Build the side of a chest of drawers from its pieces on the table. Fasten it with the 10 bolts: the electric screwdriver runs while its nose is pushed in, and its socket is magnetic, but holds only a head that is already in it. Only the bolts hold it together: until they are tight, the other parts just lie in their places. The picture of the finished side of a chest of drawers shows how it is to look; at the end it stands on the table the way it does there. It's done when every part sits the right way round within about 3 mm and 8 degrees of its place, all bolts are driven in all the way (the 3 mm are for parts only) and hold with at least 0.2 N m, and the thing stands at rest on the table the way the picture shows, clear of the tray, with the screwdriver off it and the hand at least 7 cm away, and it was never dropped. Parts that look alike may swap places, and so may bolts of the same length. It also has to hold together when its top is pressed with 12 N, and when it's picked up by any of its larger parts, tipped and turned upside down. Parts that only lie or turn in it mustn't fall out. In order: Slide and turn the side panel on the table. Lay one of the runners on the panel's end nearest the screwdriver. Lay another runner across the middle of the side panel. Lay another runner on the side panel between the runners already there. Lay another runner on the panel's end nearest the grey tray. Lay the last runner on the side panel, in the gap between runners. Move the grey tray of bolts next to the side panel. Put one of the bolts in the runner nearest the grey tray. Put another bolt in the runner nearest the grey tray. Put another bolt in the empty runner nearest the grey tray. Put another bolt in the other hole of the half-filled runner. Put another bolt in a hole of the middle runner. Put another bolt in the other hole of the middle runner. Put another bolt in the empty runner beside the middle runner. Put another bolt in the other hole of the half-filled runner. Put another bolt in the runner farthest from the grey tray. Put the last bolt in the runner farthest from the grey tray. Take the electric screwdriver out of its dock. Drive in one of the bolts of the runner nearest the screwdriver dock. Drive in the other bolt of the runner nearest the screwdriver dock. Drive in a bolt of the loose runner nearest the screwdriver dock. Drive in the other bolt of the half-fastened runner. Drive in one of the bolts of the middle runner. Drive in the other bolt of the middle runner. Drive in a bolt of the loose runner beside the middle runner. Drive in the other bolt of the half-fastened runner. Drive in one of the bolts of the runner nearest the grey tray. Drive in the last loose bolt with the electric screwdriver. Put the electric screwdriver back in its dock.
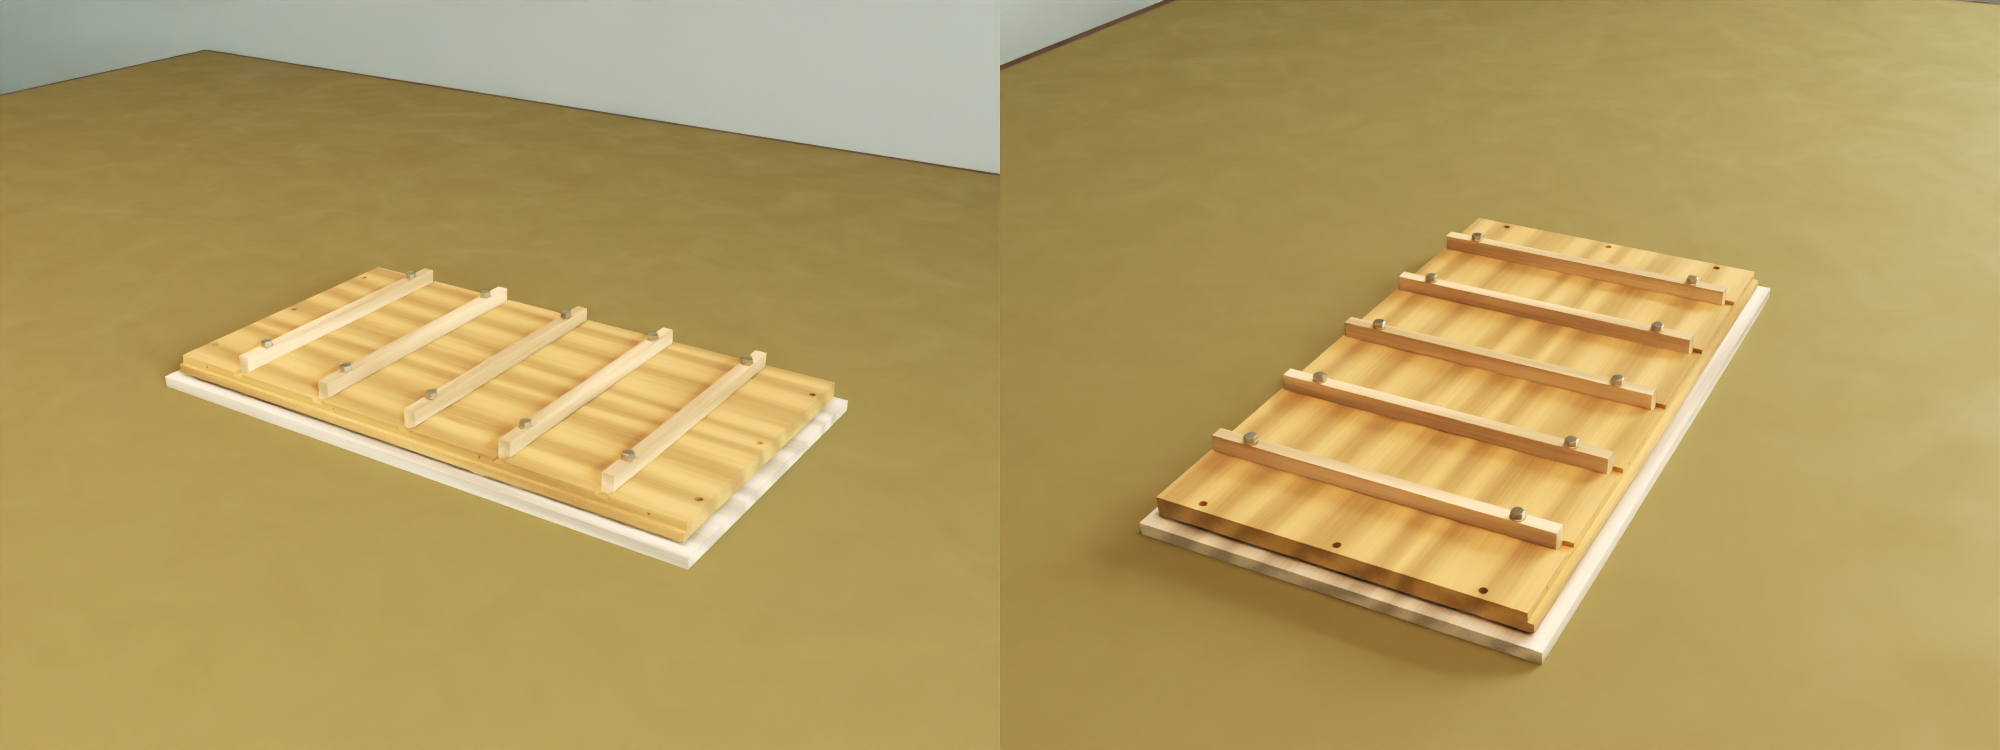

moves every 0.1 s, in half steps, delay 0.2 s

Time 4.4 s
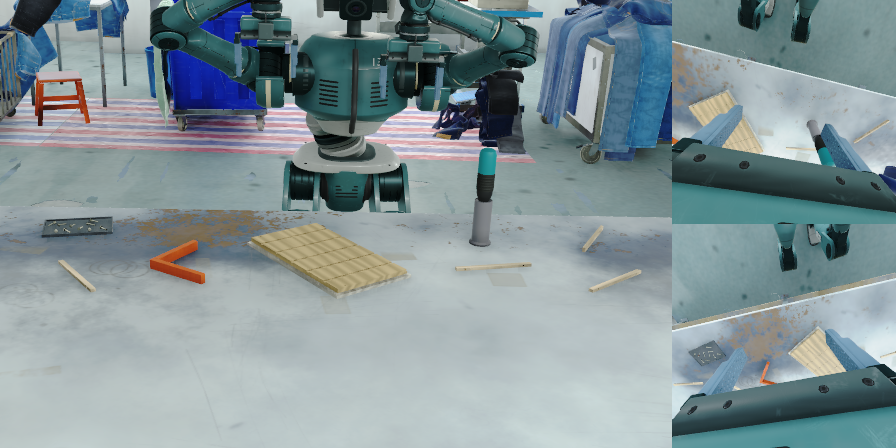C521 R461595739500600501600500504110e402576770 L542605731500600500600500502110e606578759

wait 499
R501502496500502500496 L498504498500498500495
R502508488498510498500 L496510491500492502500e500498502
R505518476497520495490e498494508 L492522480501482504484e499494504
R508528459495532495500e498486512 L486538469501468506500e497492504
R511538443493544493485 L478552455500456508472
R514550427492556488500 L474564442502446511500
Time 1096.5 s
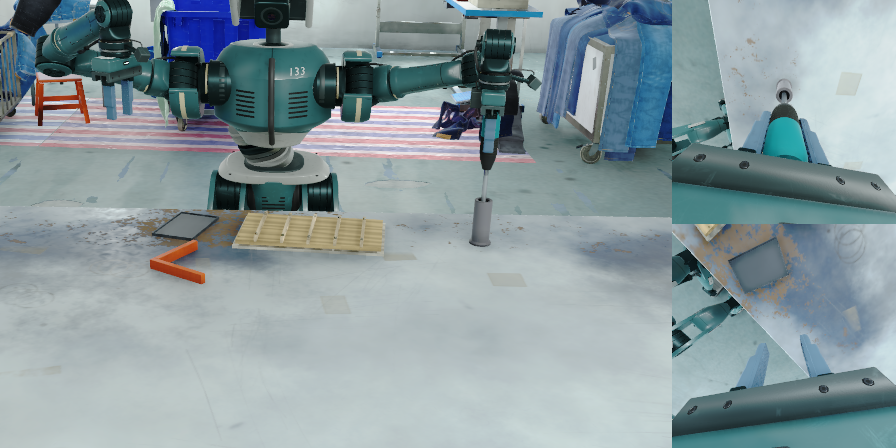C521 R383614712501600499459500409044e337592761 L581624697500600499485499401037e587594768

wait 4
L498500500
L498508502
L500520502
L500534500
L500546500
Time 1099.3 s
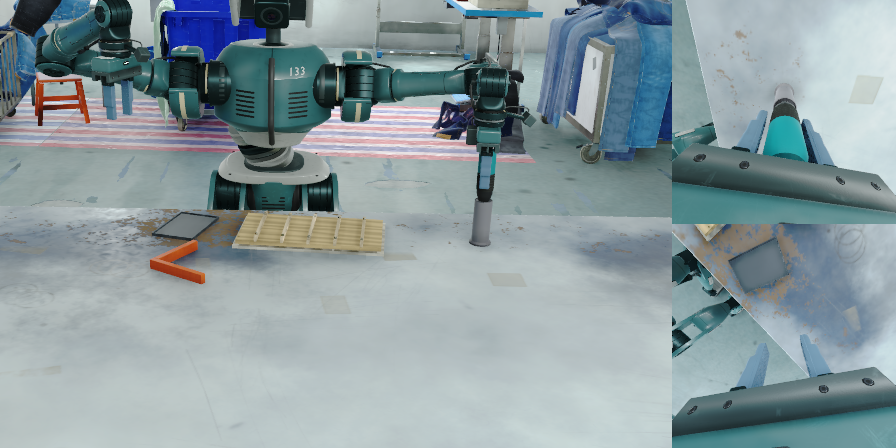C521 R383614712501600499459500409044e337592761 L581643697501600499485499401060e590601771

hold
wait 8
L500496500
L500486500e498488500
L500470500
L500454498
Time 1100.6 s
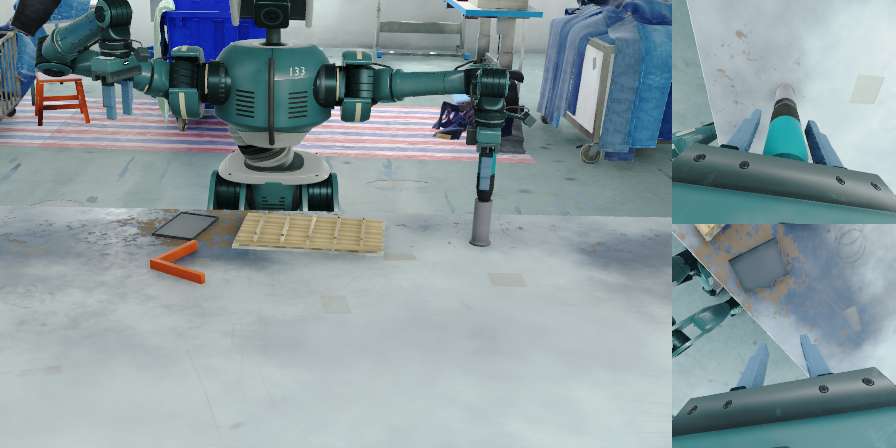C521 R383614712501600499459500409044e337592761 L581642697501600499485500401061e589600770

L502444498
L502436500
L500432500
L500438498
L501450496
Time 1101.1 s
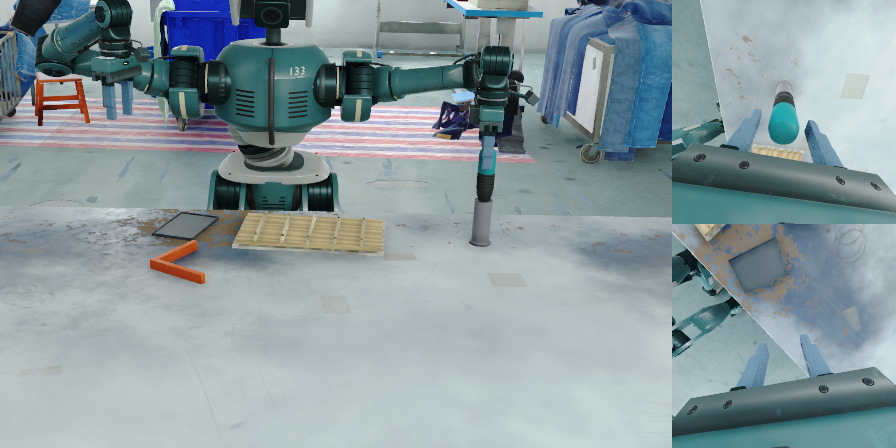C521 R383614712501600499459500409044e337592761 L581628697500600499485499401061e587594768

L500466498
L500482500
hold
hold
hold
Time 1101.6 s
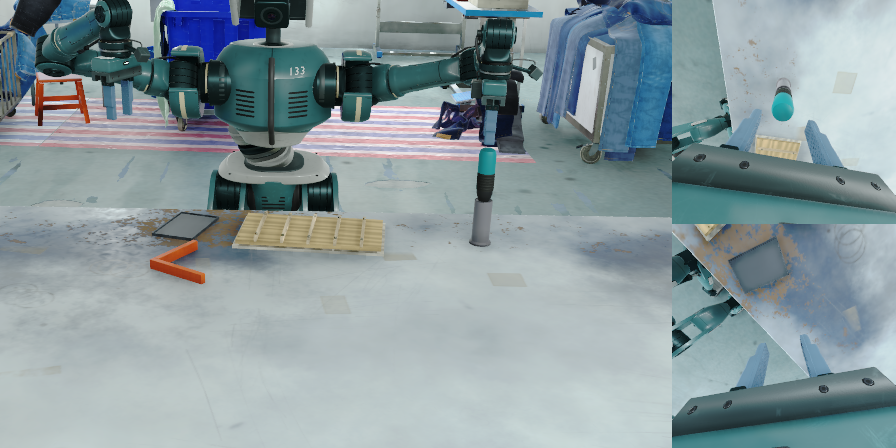C521 R383614712501600499459500409044e337592761 L581618696500600499485499401061e585591766

hold
hold
hold
hold
hold
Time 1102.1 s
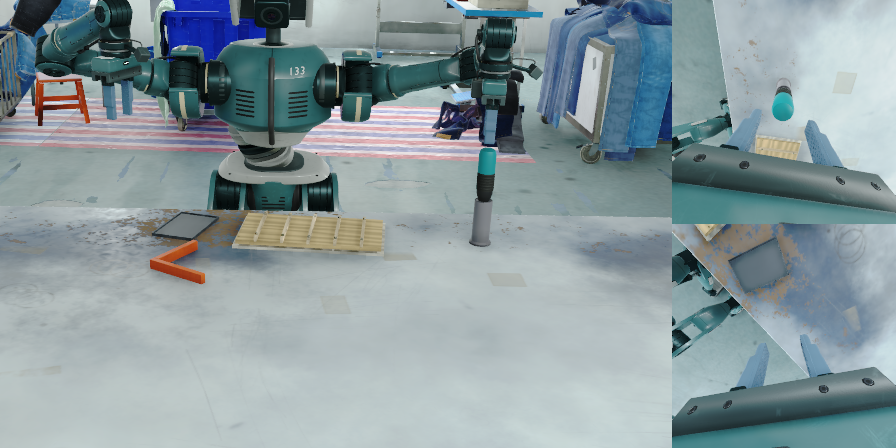C521 R383614712501600499459500409044e337592761 L581618696501600499485499401061e585591766

hold
hold
hold
hold
hold
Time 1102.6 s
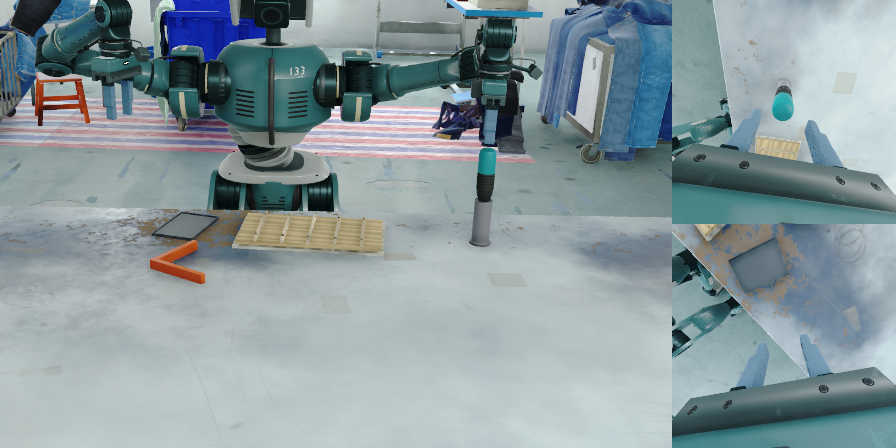C521 R383614712501600499459500409044e337592761 L581618696501600499485499401061e585591766

done
